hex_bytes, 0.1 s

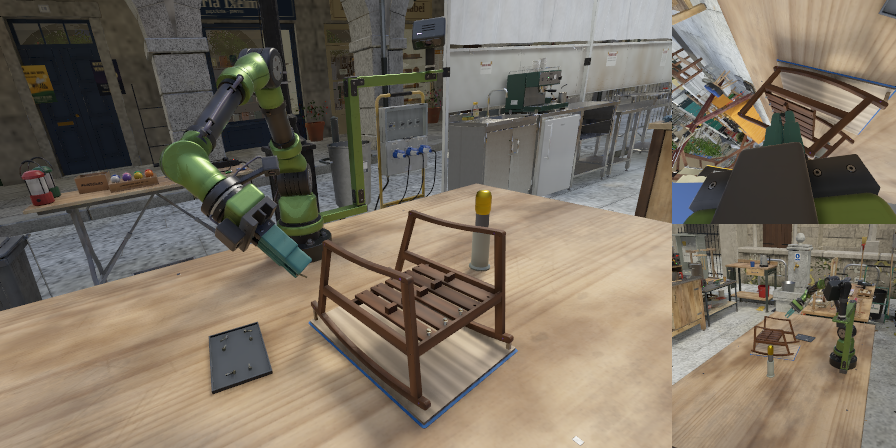R -75 218 441, 69 68 -24, -42 65 64, 6. Camera 416, -3 35 94, 100 9 0

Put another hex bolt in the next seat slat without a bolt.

7A475281E78E7EB68DFF8
